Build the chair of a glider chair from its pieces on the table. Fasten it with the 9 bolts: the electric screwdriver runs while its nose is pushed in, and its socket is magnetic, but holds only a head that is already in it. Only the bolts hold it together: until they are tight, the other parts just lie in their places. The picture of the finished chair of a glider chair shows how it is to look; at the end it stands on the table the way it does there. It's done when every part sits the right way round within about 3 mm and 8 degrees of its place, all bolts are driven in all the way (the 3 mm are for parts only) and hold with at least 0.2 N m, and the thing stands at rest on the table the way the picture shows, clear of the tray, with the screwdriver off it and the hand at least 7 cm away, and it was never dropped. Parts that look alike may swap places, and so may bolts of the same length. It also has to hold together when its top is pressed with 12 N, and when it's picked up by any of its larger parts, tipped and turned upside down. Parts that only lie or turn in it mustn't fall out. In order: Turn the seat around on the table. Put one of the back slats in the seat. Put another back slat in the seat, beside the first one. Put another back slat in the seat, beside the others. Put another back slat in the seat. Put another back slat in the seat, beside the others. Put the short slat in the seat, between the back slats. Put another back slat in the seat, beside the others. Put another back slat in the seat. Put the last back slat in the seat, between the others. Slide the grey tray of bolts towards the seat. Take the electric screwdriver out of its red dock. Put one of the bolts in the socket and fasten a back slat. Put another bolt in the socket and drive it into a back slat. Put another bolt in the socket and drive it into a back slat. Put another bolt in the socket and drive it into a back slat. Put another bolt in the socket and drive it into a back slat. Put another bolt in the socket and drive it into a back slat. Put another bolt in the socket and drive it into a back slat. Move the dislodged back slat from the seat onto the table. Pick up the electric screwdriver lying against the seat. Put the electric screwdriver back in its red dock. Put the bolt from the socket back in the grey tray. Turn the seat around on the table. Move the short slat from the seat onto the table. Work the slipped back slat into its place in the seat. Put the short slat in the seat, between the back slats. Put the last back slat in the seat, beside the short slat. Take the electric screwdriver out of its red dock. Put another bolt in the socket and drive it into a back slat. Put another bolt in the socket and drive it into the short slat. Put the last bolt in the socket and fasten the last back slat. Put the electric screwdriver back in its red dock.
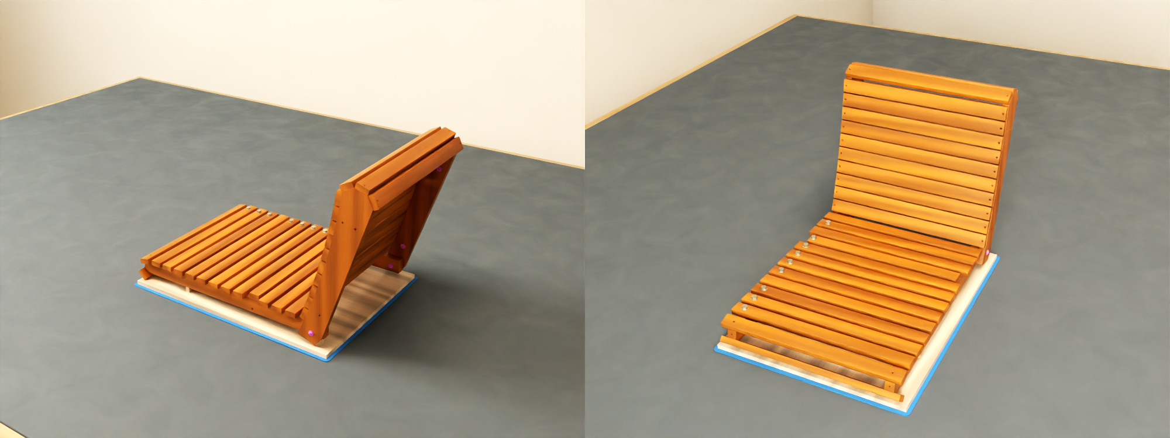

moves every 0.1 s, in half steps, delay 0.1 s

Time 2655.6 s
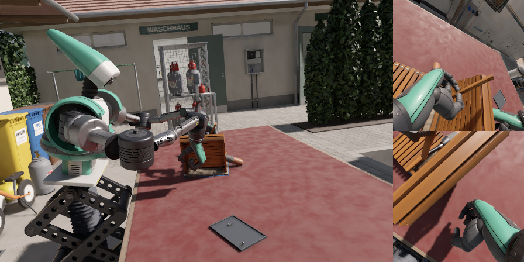C513 R482597509427567512568571521013t517527606i517566607m506544574r490541566l479539559e457550424 L511581546498540408410459484000t518464606i519447608m506455562r490457556l478458551e419568633

hold
hold
hold
hold
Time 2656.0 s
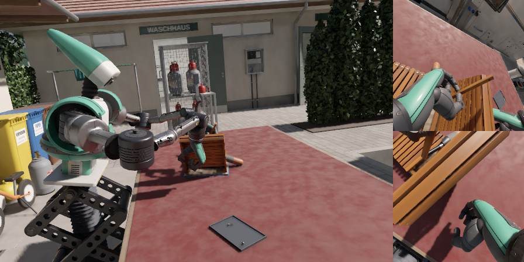C513 R482597509427567512568571521013t517527606i517566607m506544574r490541566l479539559e457550424 L511581546498540408410459484000t518464606i519447608m506455563r490457556l478458551e419568633

hold
hold
hold
hold
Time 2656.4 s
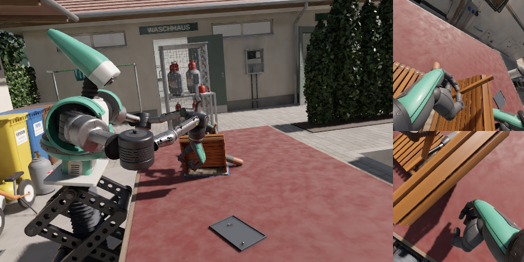C513 R482597509427567512568571521013t517527606i517566607m506544574r490541566l479539559e457550424 L511581546498540408410459484000t518464606i519447608m506455563r490457556l478458551e419568633

hold
L500500500499498502500
L499500502499498504500
L497502501501498506500
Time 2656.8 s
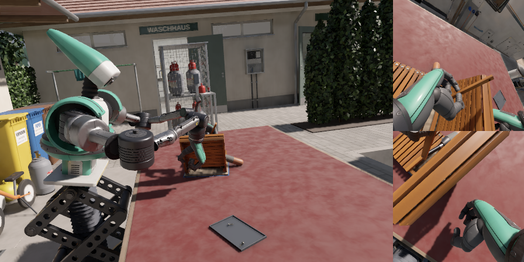C513 R482597509427567512568571521013t517527606i517566607m506544574r490541566l479539559e457550424 L511581546498539408410459484000t518464606i519447608m506455563r490457556l478458551e419568633

L499500502502498504500
L500500500502498504500
L500498500499498504500
L499498497499498504500
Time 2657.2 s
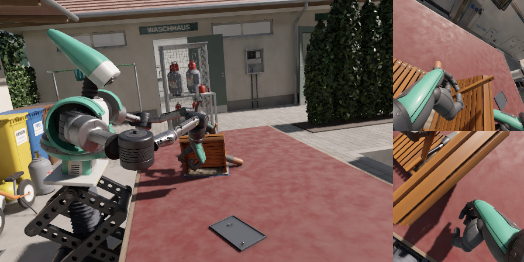C513 R482597509427567512568571521013t517527606i517566607m506544574r490541566l479539559e457550424 L511582546498541409412456482000t518464606i519447608m506455562r490457556l478458551e420568633

L499496497501498503500
L498498499
hold
hold
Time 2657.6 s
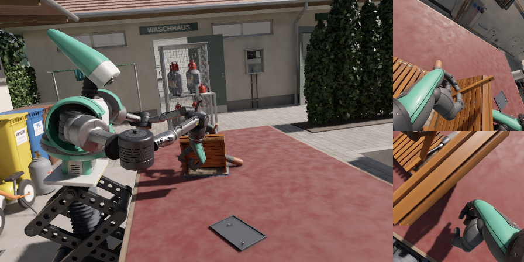C513 R482597509427567512568571521013t517527606i517566607m506544574r490541566l479539559e457550424 L511581546499541409413454481000t518464606i519447608m506455563r490457556l478458551e420568633

hold
hold
hold
hold
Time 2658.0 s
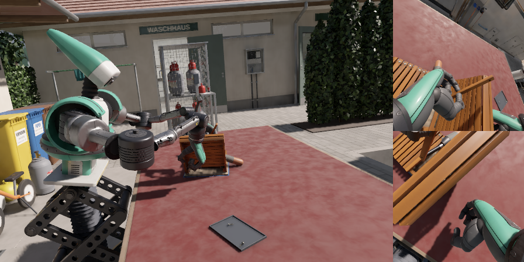C513 R482597509427567512568571521013t517527606i517566607m506544574r490541566l479539559e457550424 L511581546498541409413454481000t518464606i519447608m506455563r490457556l478458551e420568633

hold
hold
hold
hold
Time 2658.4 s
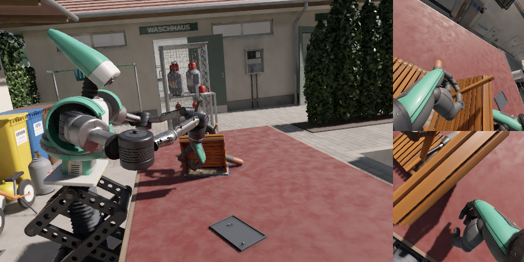C513 R482597509427567512568571521013t517527606i517566607m506544574r490541566l479539559e457550424 L511581546498541409413454481000t518464606i519447608m506455563r490457556l478458551e420568633

hold
hold
hold
hold
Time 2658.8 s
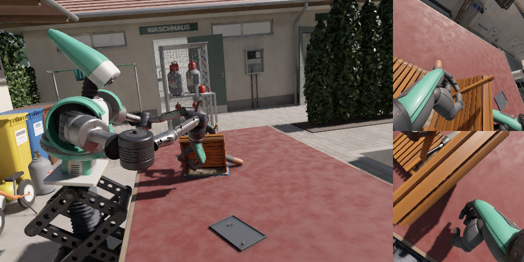C513 R482597509427567512568571521013t517527606i517566607m506544574r490541566l479539559e457550424 L511581546499541409413454481000t518464606i519447608m506455563r490457556l478458551e420568633

hold
hold
hold
hold
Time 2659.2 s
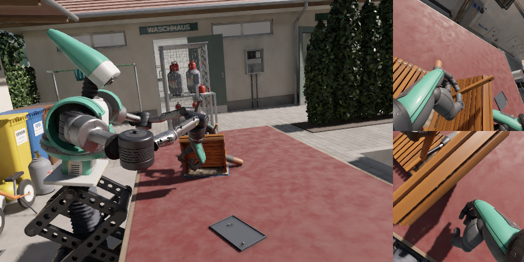C513 R482597509427567512568571521013t517527606i517566607m506544574r490541566l479539559e457550424 L511581546498541409413454481000t518464606i519447608m506455563r490457556l478458551e420568633

hold
hold
hold
hold
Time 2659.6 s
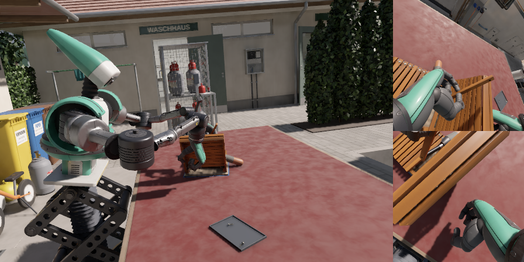C513 R482597509427567512568571521013t517527606i517566607m506544574r490541566l479539559e457550424 L511581546498541409413454481000t518464606i519447608m506455563r490457556l478458551e420568633

hold
hold
hold
hold
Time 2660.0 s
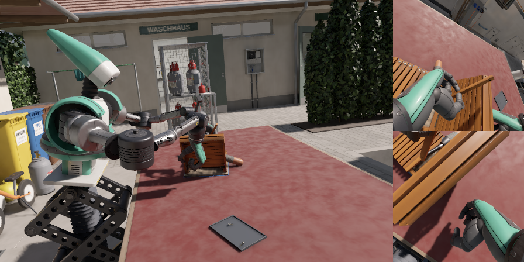C513 R482597509427567512568571521013t517527606i517566607m506544574r490541566l479539559e457550424 L511581546498541409413454481000t518464606i519447608m506455563r490457556l478458551e420568633

hold
hold
hold
hold
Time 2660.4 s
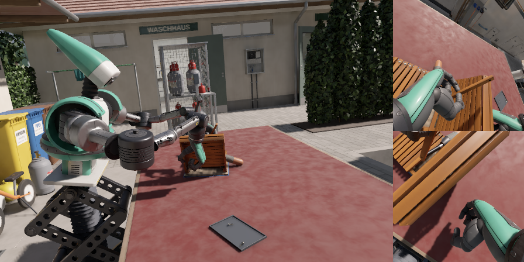C513 R482597509427567512568571521013t517527606i517566607m506544574r490541566l479539559e457550424 L511581546498541409413454481000t518464606i519447608m506455563r490457556l478458551e420568633

hold
hold
hold
hold
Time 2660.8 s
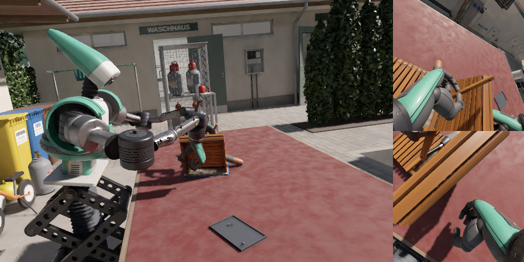C513 R482597509427567512568571521013t517527606i517566607m506544574r490541566l479539559e457550424 L511581546499541409413454481000t518464606i519447608m506455562r490457556l478458551e420568633

hold
hold
hold
hold
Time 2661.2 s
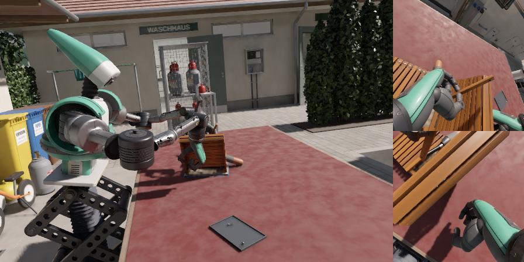C513 R482597509427567512568571521013t517527606i517566607m506544574r490541566l479539559e457550424 L511581546499541409413454481000t518464606i519447608m506455563r490457556l478458551e420568633

hold
hold
hold
hold
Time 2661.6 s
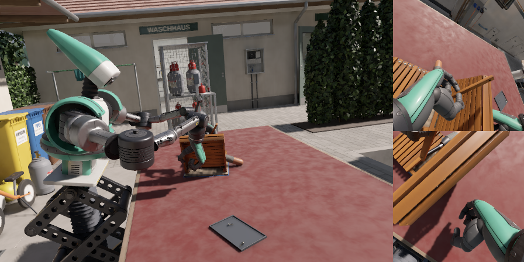C513 R482597509427567512568571521013t517527606i517566607m506544574r490541566l479539559e457550424 L511581546498541409413454481000t518464606i519447608m506455562r490457556l478458551e420568633

hold
hold
hold
hold
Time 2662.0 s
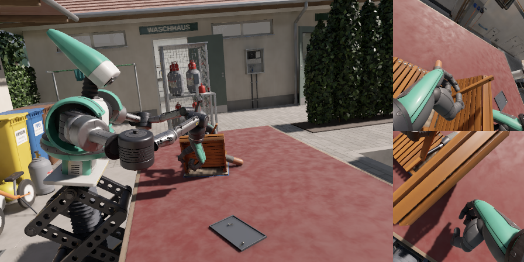C513 R482597509427567512568571521013t517527606i517566607m506544574r490541566l479539559e457550424 L511581546498541409413454481000t518464606i519447608m506455563r490457556l478458551e420568633

hold
hold
hold
hold
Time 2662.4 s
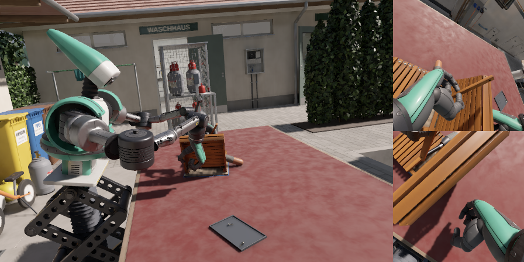C513 R482597509427567512568571521013t517527606i517566607m506544574r490541566l479539559e457550424 L511581546498541409413454481000t518464606i519447608m506455563r490457556l478458551e420568633

hold
hold
hold
hold
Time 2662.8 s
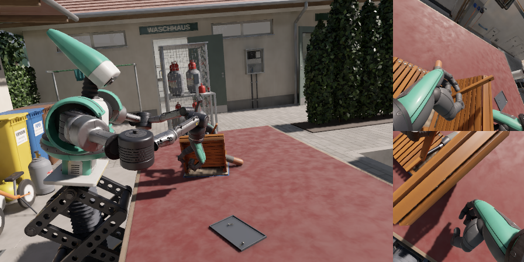C513 R482597509427567512568571521013t517527606i517566607m506544574r490541566l479539559e457550424 L511581546498541409413454481000t518464606i519447608m506455563r490457556l478458551e420568633

hold
hold
hold
hold
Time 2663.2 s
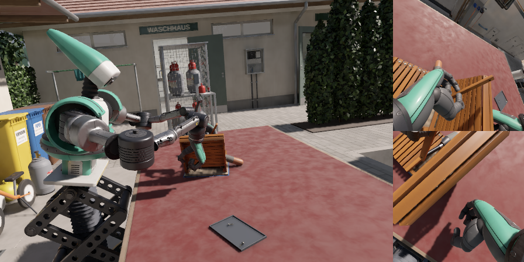C513 R482597509427567512568571521013t517527606i517566607m506544574r490541566l479539559e457550424 L511581546498541409413454481000t518464606i519447608m506455563r490457556l478458551e420568633

hold
hold
hold
hold
